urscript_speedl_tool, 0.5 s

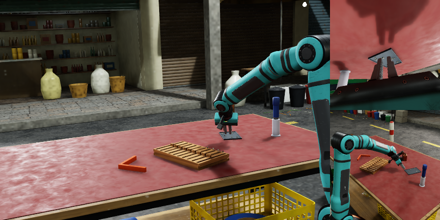R 301 481 1868, 16 81 57, -96 0 28, 13. Base. Camera 532, -1 19 98, 100 5 0

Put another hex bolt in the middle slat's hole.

speedl(in_tool([-0.026, -0.023, 0.080, -0.15, -0.35, -0.15]), a=5)
rq_move(225)
set_base([0.000, 0.000, 0.000])
